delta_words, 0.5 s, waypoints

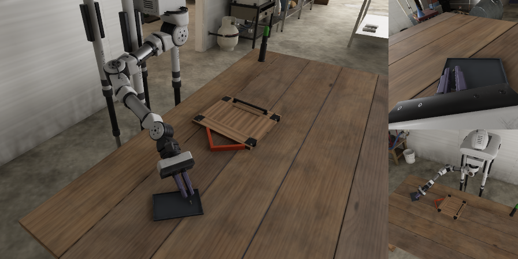R -18 644 532, 41 45 -80, -89 0 -45, 11. Base. Camera 672, 0 60 80, 100 0 0

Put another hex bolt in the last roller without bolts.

R right 6 down 12 near 10 tipaway 0 B500500500
